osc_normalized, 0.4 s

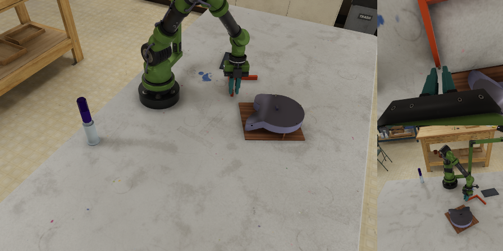R 278 133 40, 7 -14 -99, 90 44 0, 15. Camera 542 -841 811, -31 64 -70, 90 44 1

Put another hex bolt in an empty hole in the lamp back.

[0.000, 0.000, 0.000, 0.000, 0.000, 0.000, 0.91]
